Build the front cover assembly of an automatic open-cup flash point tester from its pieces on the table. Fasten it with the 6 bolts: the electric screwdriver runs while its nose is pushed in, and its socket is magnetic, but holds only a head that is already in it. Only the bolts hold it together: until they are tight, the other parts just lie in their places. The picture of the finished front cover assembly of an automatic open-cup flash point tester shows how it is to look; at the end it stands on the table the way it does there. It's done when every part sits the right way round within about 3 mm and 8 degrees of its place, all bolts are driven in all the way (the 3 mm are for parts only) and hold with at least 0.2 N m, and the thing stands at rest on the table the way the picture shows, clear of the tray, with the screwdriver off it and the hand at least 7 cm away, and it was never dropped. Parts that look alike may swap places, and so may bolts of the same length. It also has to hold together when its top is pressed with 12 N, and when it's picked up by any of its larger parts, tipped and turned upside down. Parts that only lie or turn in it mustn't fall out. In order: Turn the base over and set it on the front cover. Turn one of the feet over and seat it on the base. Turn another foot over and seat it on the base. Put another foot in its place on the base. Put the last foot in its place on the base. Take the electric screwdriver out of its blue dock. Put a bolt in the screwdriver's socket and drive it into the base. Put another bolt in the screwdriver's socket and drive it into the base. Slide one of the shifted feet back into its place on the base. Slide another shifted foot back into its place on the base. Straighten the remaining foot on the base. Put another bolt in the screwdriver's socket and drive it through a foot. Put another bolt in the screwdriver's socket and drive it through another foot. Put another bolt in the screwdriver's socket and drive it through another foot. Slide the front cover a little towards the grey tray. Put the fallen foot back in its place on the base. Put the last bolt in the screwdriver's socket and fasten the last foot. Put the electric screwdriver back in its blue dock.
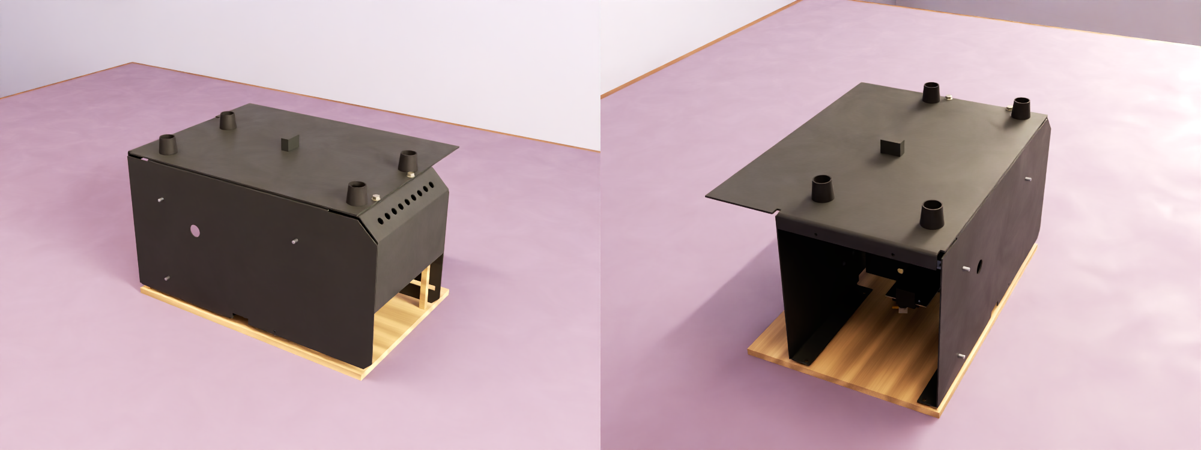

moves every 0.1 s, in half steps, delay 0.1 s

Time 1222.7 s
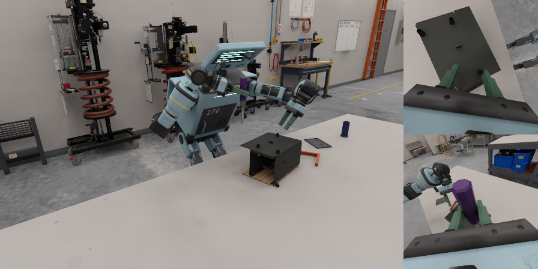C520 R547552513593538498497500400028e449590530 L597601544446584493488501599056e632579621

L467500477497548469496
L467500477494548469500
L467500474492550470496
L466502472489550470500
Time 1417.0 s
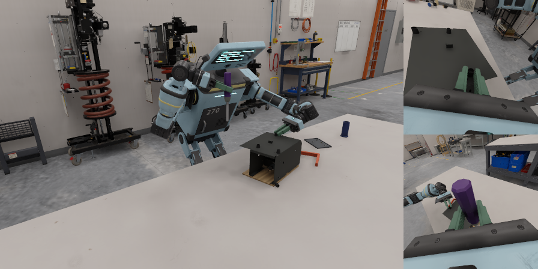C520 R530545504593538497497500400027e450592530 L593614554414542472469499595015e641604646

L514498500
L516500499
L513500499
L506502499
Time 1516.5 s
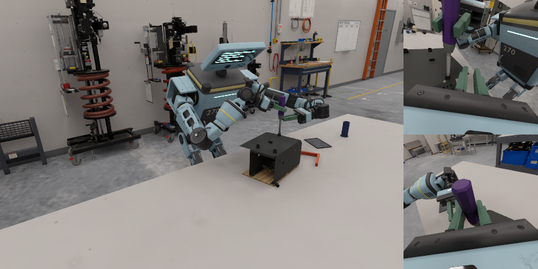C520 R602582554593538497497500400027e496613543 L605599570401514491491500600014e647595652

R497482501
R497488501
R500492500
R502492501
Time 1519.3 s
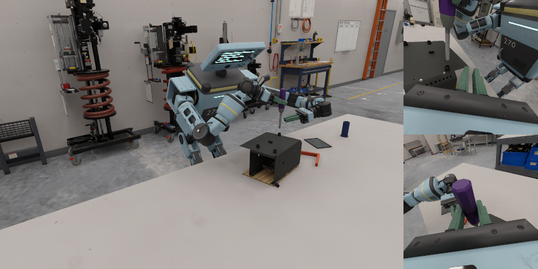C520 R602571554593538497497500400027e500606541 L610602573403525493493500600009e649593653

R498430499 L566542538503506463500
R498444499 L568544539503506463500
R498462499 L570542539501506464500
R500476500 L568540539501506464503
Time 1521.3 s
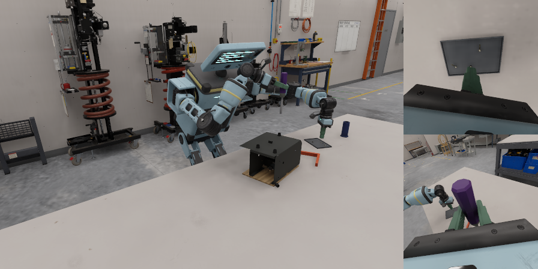C520 R602553554593538497497500400027e506593538 L682646612497600500513500599000e655582683

L502510501501500498500
L500504500
hold
hold
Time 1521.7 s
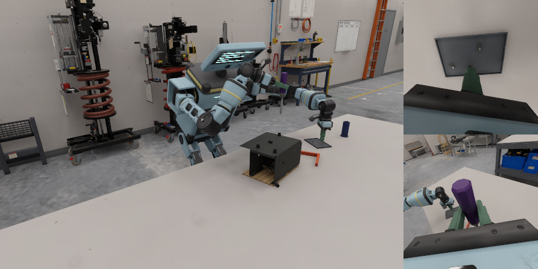C520 R602553554593538497497500400027e506593538 L683649612500600500513500599000e654583683

hold
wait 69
L500504500
L500508500
L498512499
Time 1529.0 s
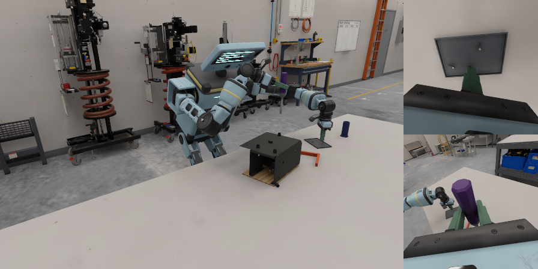C520 R602553554593538497497500400027e506593538 L683650612500600500513500599000e654583683

L499512497
L500508500
L500504500
L500504500
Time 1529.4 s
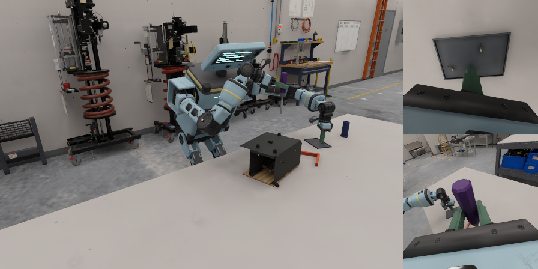C520 R602553554593538497497500400027e506593538 L683652612500600500513500599000e654584683

L500504500
L499504502
L500500500
hold
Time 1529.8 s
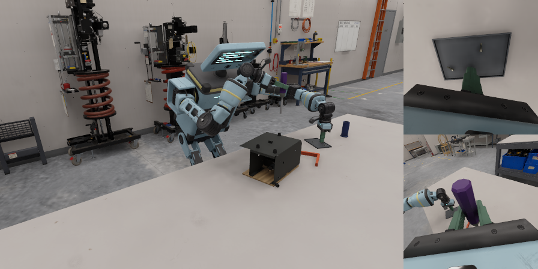C520 R602553554593538497497500400027e506593538 L683652612500600500513500599000e654584683

hold
hold
hold
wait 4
L497500501
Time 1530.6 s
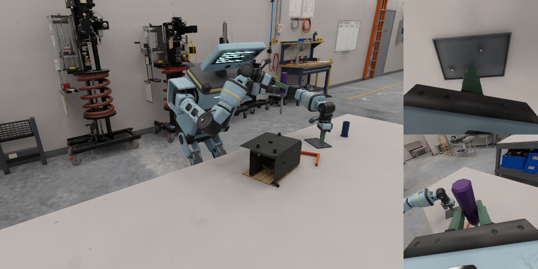C520 R602553554593538497497500400027e506593538 L683652612500600500513500599000e654584683

L493502500
L488502499
L487504498
L488504499
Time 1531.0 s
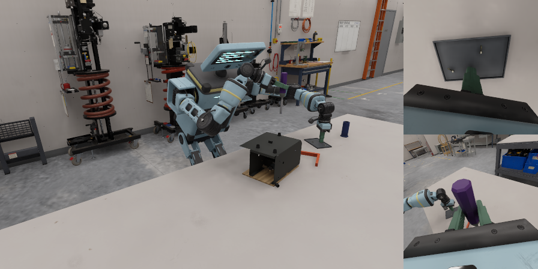C520 R602553554593538497497500400027e506593538 L681652612500600500513500599000e654584683

hold
hold
hold
hold
Le499512502
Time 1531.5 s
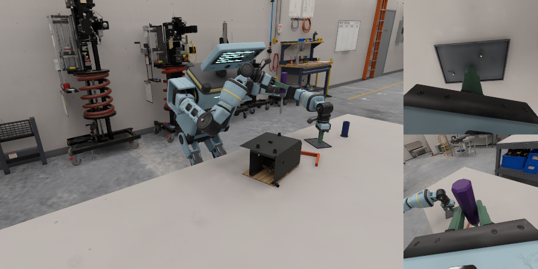C520 R602553554593538497497500400027e506593538 L680652611500600500513500599000e654584683

hold
hold
hold
hold
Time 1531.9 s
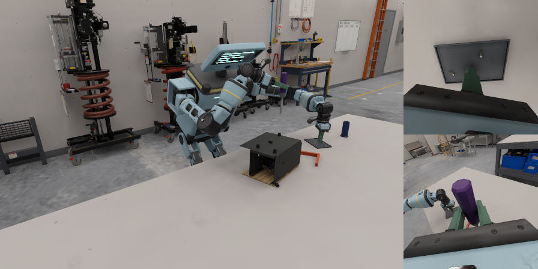C520 R602553554593538497497500400027e506593538 L680652612500600500513500599000e654585684

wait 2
L502498501500500500514
L503490499498500499509
L507478497499500497506
L511470498499500494500
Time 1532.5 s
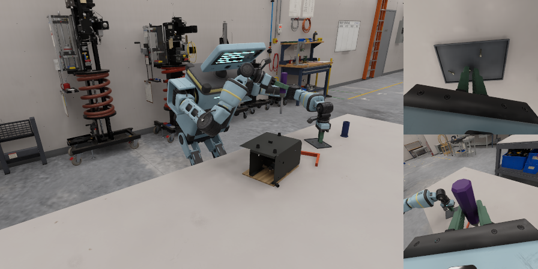C520 R602553554593538497497500400027e506593538 L680652612500600500513500599010e654585684

L513478499499500494500
L512500501499500494500
L508514498
L504516498
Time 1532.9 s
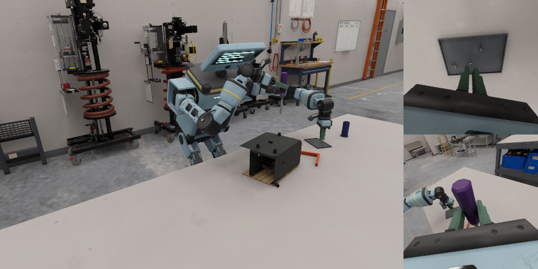C520 R602553554593538497497500400027e506593538 L682647611504600499513500599009e654584684

L503510499
hold
hold
hold
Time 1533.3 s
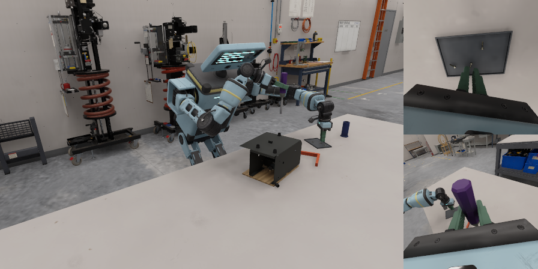C520 R602553554593538497497500400027e506593538 L683650611504600499513500599009e654585684

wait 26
L500502500
L500506500
L501510498
L501510498
L501508498
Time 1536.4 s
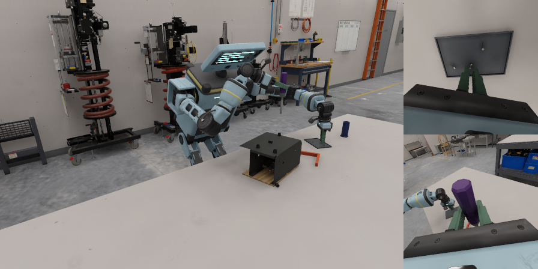C520 R602553554593538497497500400027e506593538 L683651611504600499513500599009e654585683

L503508499
L502508501
L499508502
hold
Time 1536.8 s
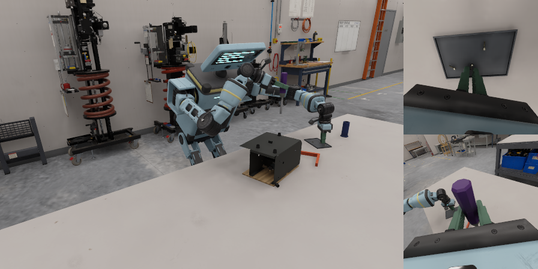C520 R602553554593538497497500400027e506593538 L684653611504600499513500599009e654586683

L500504500
L500504500
L500504500
L500500500
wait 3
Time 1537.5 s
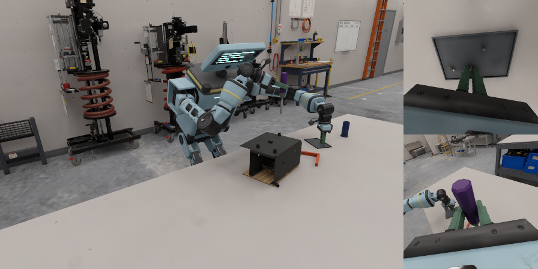C520 R602553554593538497497500400027e506593538 L684654611504600499513500599009e654586683

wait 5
L500500500500500500497
hold
hold
L498500499500500500497
hold
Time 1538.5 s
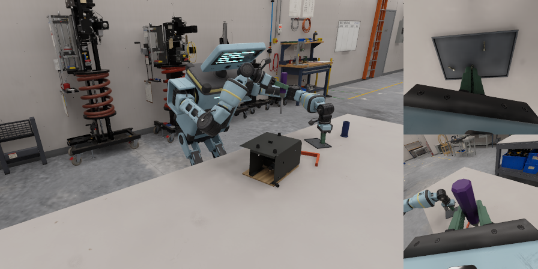C520 R602553554593538497497500400027e506593538 L684654611504600499513500599003e654586683

L500500500
L500500500501500498505
hold
hold
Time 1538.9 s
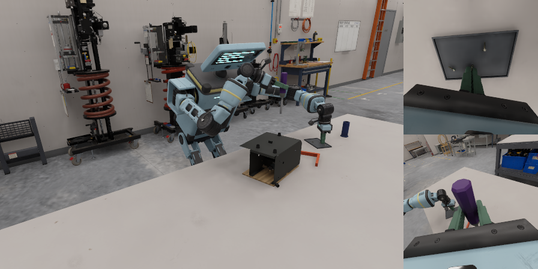C520 R602553554593538497497500400027e506593538 L684654611505600499513500599002e654586683

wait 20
R496498492 L498492499499498502500
R491498482 L494478498499498504500
R481498460 L487456491500494510500
R472496439 L477436484502490518500
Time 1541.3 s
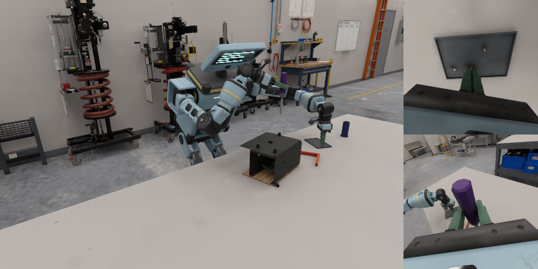C520 R601553552593538497497500400027e505593538 L683651611504600499512500599002e654586683

R465494424 L465422473502488526500
R462496415 L453418465503486531500
R465504420 L442424457500484534500
R469512432 L435432450500484534500
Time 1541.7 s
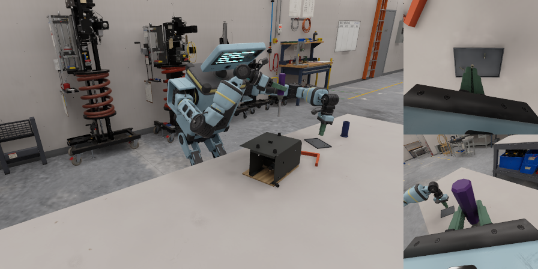C520 R594553537593538497497500400027e497593534 L676636605486599500503501600002e655582677

R479520454 L429444444499484533500
R488526472 L424452438499484533500
R494524488 L421462431496484534500
R498516499 L421468428496482534500e492504455
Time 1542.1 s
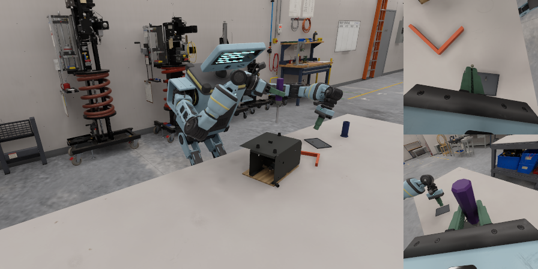C520 R589557526593538497497500400027e490596533 L660623593462592496491500600002e654581667

R500506500 L419472427494482533500
L418474426493484531500
L415474426492484533500
L417476430492482533500
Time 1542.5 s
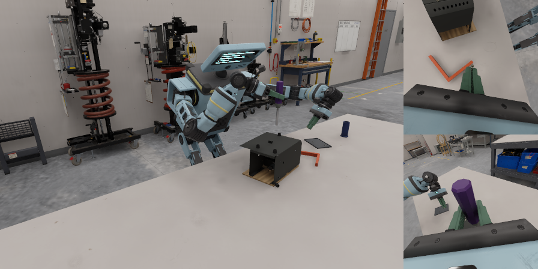C520 R589559525593538497497500400027e489598533 L643616577441580487478500598002e652583657

L417476430489482534500
L417474430487484533500
L419474427488484531500e485522473
L421476424487482530500
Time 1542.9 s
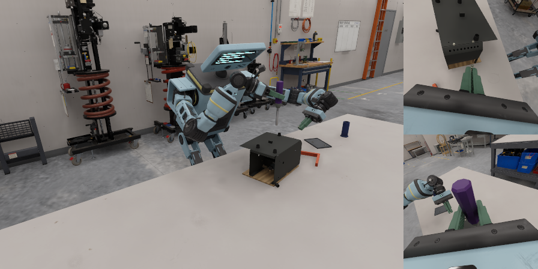C520 R589559525593538497497500400027e489598533 L624610562426562474466500594002e649589651

L423476425484482530500
L422476426484482530500
L420474425484482530500
L419474427482484529500
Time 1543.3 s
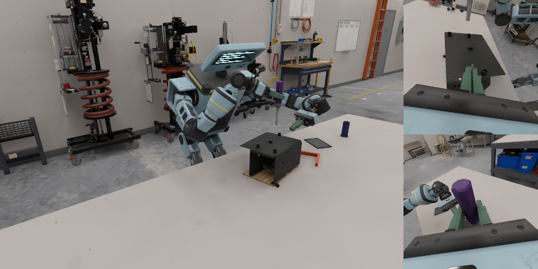C520 R589559525593538497497500400027e489598533 L607605545419541459454500589002e645595644

L426478434485484526500
L433482442485486521500
L449488455490490515500
L461494465493494510500
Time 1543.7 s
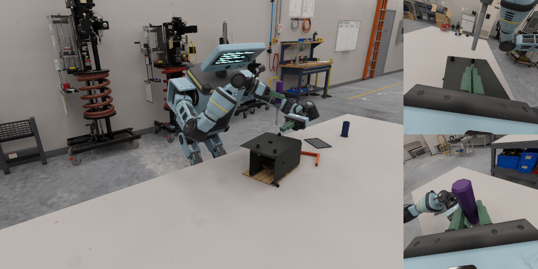C520 R589559525593538497497500400027e489598533 L591600531418519446445500583002e637603637

L473498479
L484500489
L493500495498498499500
L498500499
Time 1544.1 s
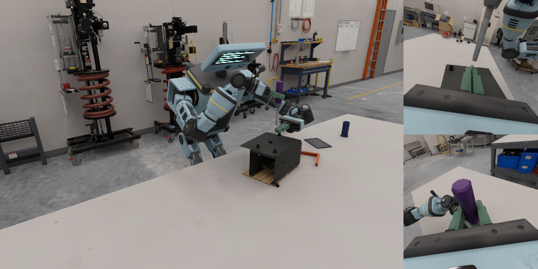C520 R589559525593538497497500400027e489598533 L584599525419514443443499582002e634605632

L502500501500500500500
L500500500
hold
hold
